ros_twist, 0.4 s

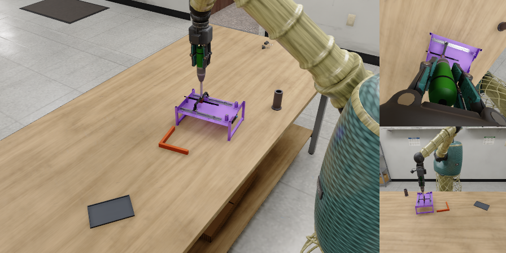R 584 -633 295, 0 -2 -100, -95 32 -1, 35. Base. Camera 414 646 946, 14 -78 -61, -99 -15 -3

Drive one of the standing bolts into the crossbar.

twist: {linear: {x: -0.001, y: 0.000, z: -0.011}, angular: {x: 0.00, y: 0.00, z: 0.00}}
gripper: {position: 0.025}
cmd_vel: {linear: {x: 0.000, y: 0.000}, angular: {z: 0.000}}
